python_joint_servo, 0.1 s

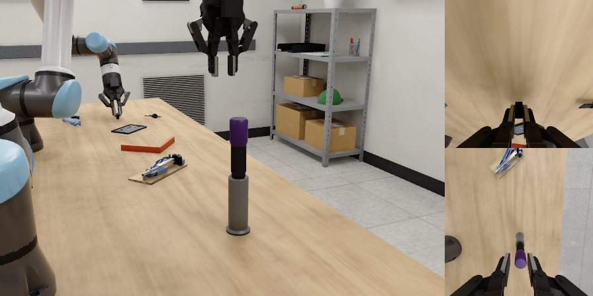R joints -1 -11 104 93 90 -90, 471 -291 1080, 0 0 -100, 100 -2 0, 28. L joints -63 21 111 104 76 24, 422 711 802, 0 -51 -86, 100 0 0, 12. Camera 148 -1066 1163, 37 89 -29, 92 -38 0
right.servo_j([-0.011, -0.193, 1.815, 1.621, 1.575, -1.566])
right.gripper.move(0.028)
left.servo_j([-1.097, 0.371, 1.937, 1.816, 1.335, 0.418])
left.gripper.move(0.012)

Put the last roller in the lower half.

right.servo_j([-0.012, -0.193, 1.816, 1.621, 1.574, -1.567])
left.servo_j([-1.064, 0.298, 2.022, 1.974, 1.389, 0.479])
left.gripper.move(0.000)
